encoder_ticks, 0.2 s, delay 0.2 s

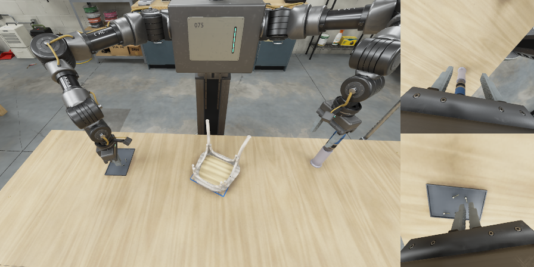R joints 91 52 -122 98 -60 -3 -155, 479 -414 43, -1 0 -100, 94 35 -1, 9. L joints 116 55 -120 114 -75 12 -103, 459 387 220, -1 -4 -100, -94 -35 3, 64. Torso joints 735. Base. Camera 910 -15 713, -67 -5 -74, -5 100 -2
3088,2635,660,3162,1370,2013,284,9,3372,2676,680,3346,1194,2186,875,64,735,0,0,2048

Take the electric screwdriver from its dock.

3091,2636,661,3164,1367,2014,285,9,3475,2779,612,3332,1124,2190,862,64,733,0,0,2048
